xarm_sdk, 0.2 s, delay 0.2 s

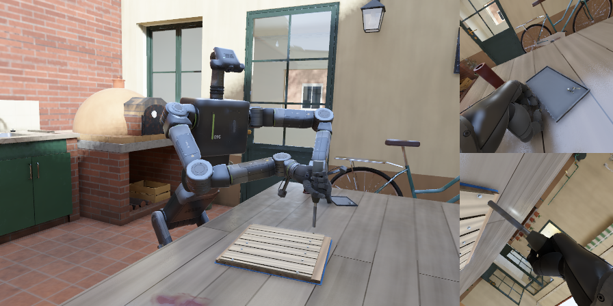R 642 -46 937, 75 -65 -9, 64 76 -14, 0, tips 35 63 102, 20 37 70, 6 35 70, -9 31 65, -21 30 63. L 370 407 760, 16 20 -97, 59 -81 -7, 4, tips 17 -33 106, 18 -61 108, 6 -43 74, -10 -40 66, -21 -39 59. Base. Camera 1284 -922 1198, -77 62 -14, 62 78 3
right.set_servo_cartesian([642.4, -45.5, 937.3, -123.0, 80.3, -163.5])
right.set_gripper_position(0)
right.move_thumb(35.4, 63.5, 102.5)
right.move_index(19.7, 36.6, 69.7)
right.move_middle(5.8, 35.2, 69.5)
right.move_ring(-8.9, 30.9, 65.0)
right.move_little(-21.4, 29.7, 62.7)
left.set_servo_cartesian([369.6, 407.1, 760.4, -176.0, -14.1, 35.2])
left.set_gripper_position(37)
left.move_thumb(17.3, -33.0, 106.0)
left.move_index(17.9, -61.1, 108.0)
left.move_middle(6.4, -43.3, 73.9)
left.move_ring(-9.8, -40.4, 66.3)
left.move_little(-21.2, -39.3, 59.4)
base.move(0.0, 0.0, 0.0)

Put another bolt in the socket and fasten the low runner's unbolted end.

right.set_servo_cartesian([642.2, -45.4, 937.9, -125.0, 80.2, -165.4])
right.move_thumb(34.7, 65.3, 101.3)
right.move_index(20.8, 45.7, 53.8)
right.move_middle(5.8, 42.2, 56.5)
right.move_ring(-10.0, 43.8, 53.8)
right.move_little(-21.7, 40.6, 47.7)
left.set_servo_cartesian([371.7, 407.9, 753.4, -176.1, -14.1, 35.2])
left.set_gripper_position(36)
left.move_thumb(17.3, -33.1, 106.0)
left.move_index(17.7, -60.9, 108.0)
left.move_middle(6.3, -43.2, 74.0)
left.move_ring(-9.8, -40.5, 66.4)
left.move_little(-20.7, -38.9, 58.6)
